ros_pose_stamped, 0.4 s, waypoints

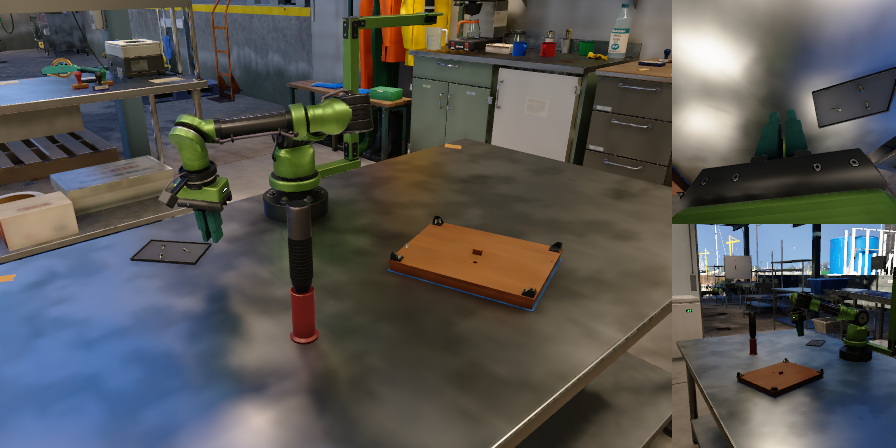R 156 -313 83, -11 14 -98, -83 -56 1, 11. Camera 1079 -730 534, -71 57 -40, 63 78 -2
pose: {position: {x: 0.1563, y: -0.3127, z: 0.0826}, orientation: {x: -0.880, y: 0.466, z: 0.081, w: 0.039}}
gripper: {position: 0.0110}

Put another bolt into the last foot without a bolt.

pose: {position: {x: 0.1183, y: -0.3229, z: 0.0788}, orientation: {x: -0.734, y: 0.668, z: 0.094, w: 0.082}}
